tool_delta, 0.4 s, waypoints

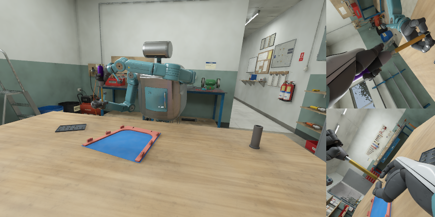R -371 208 916, 76 -19 -62, -63 0 -78, 5, tips 18 32 106, 18 61 108, 7 43 73. L -428 60 905, -87 38 -31, 31 -6 -95, 0, tips 66 -95 79, 21 -31 76, 5 -27 63. Base. Camera 353, 1 24 97, 100 -4 0

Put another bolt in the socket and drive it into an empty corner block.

R499499494500500500501t500500500i500500500m500500501 L487511494499500499501t498500501i500499493m500495495 B500501500
